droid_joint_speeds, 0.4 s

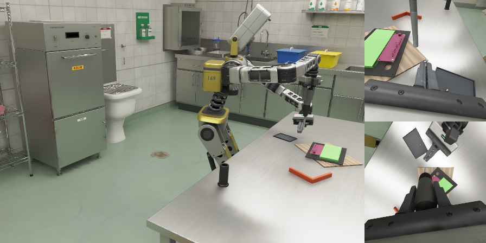R joints 97 25 -84 90 -84 99 -62, 461 -77 1028, 0 0 -100, 78 62 0, 37. L joints 55 24 -78 68 -51 56 -100, 449 -35 824, -21 -87 -44, -94 30 -15, 2. Torso joints 401. Base. Camera 254 -1911 1443, -25 92 -31, 96 27 2

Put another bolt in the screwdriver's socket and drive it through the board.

[0.00, 0.00, 0.00, 0.00, 0.00, 0.00, 0.00, 0.75, -0.19, -0.22, 0.24, -0.40, 0.38, 0.13, -0.05, 1.00, 0.000, 0.000, 0.000, 0.000]
